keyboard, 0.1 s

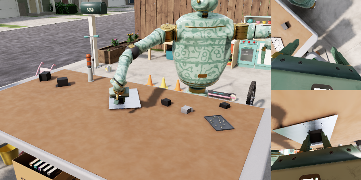R -109 620 1386, -4 80 60, -100 0 -7, 35. L 758 390 1353, 0 100 0, 100 0 -5, 110. Base. Camera 662, -1 37 93, 100 3 0

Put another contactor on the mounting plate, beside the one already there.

R> f2 x35
